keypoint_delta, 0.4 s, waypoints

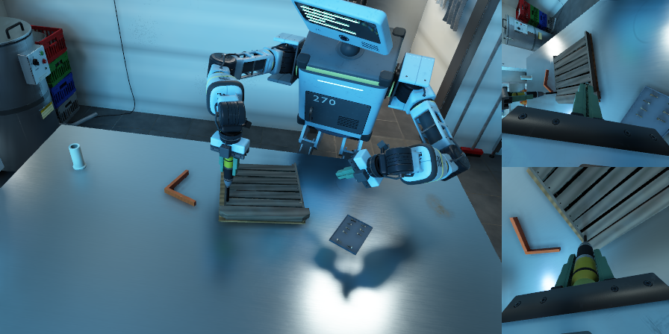R -16 757 925, 0 100 0, 93 0 -36, 32. L 347 749 920, -55 68 49, 63 72 -29, 2. Base. Camera 937, 5 63 78, 100 -7 0

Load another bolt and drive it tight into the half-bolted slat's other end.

R500504500516501494484500506 L499524528467443534459443501 B500500500
